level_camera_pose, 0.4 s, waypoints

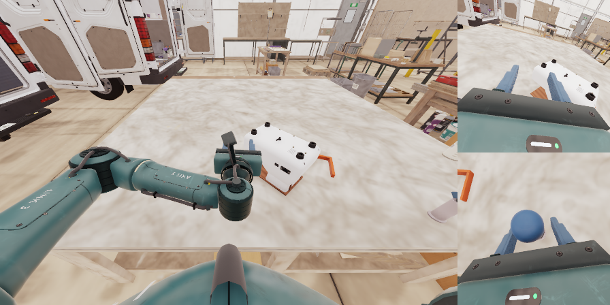R 772 417 285, 0 79 62, 100 0 1, 66. L 31 271 366, 9 13 99, 100 0 -9, 60. Base. Head 0 40. Camera 549, 0 64 77, 100 0 0
R693604321500579562600500501066 L508568341509513599600500491060 B500500500 E500500

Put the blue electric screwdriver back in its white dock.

R693594314500579562600499501066 L508568342509513599600500491060
